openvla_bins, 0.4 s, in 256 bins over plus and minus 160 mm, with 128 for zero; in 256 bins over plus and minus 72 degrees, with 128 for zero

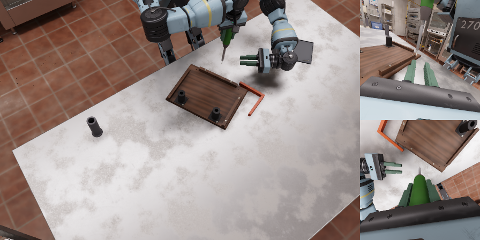R 199 -350 1287, -2 45 89, -96 23 -14, 33. L 292 -279 1429, -100 -4 8, 7 -87 48, 21. Base. Camera 1961, 1 -48 -88

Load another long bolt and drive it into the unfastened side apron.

60 141 123 128 128 128 0 76 127 119 129 125 114 165 128 128 128
